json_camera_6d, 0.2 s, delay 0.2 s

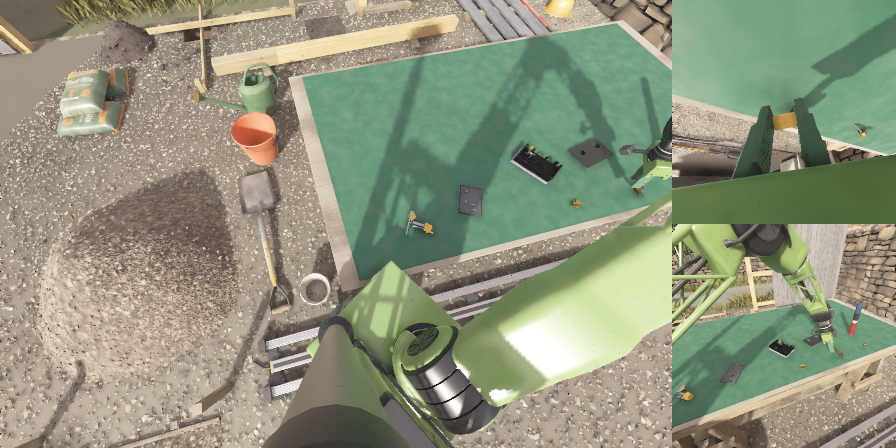R 1038 -142 779, 35 49 80, 44 -84 33, 25. Base. Camera 713, 0 -36 -93
{"arm": {"position": [1.038, -0.142, 0.779], "rotation": [-0.828, -0.239, 0.507, 0.442, -0.836, 0.327], "gripper": 0.025}, "base": [0.000, 0.000, 0.000]}

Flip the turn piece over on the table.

{"arm": {"position": [1.020, -0.139, 0.812], "rotation": [-0.898, -0.379, 0.221, 0.434, -0.842, 0.321], "gripper": 0.000}, "base": [0.000, 0.000, 0.000]}
